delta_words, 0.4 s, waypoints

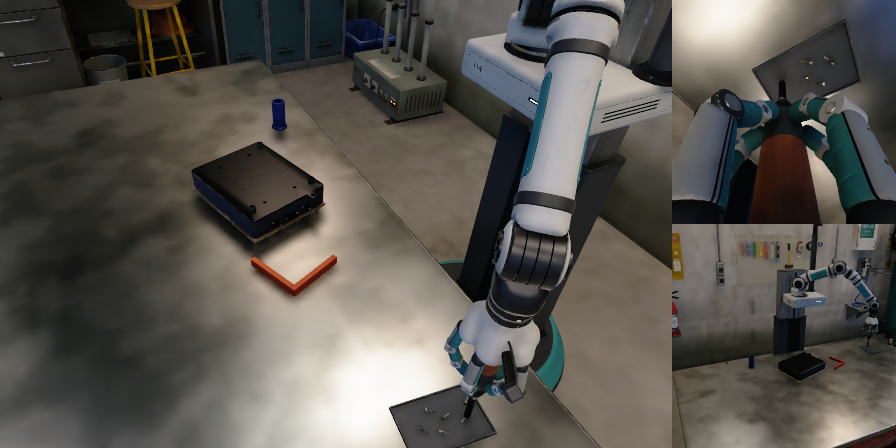R 232 644 412, -1 100 1, -47 -1 88, 30, tips 0 -22 145, 20 -6 146, 13 19 146, -15 20 146, -23 -7 145. Base. Camera 773, 2 65 76, 100 -2 0

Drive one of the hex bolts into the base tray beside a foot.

R right 11 up 1 near 4 ccw 38 close 15t499516491i469508478m483482486r513472481l533515473 B500500500
